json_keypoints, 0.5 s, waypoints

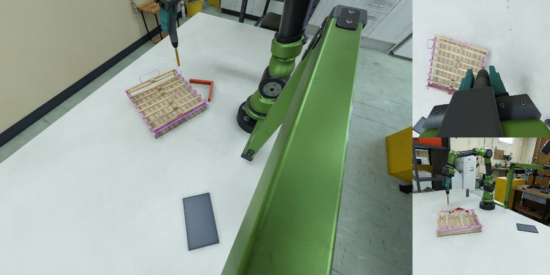R 439 -29 274, 31 1 -95, 5 -100 1, 35. Camera 12 444 528, 23 -41 -88, -87 -49 0
{"arm": {"points": [401.8, -29.8, 387.7, 437.7, -1.5, 273.4, 440.3, -56.4, 273.9]}}

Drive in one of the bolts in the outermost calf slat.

{"arm": {"points": [441.2, -26.6, 384.0, 479.4, -35.2, 270.1, 470.5, -53.1, 270.2]}}
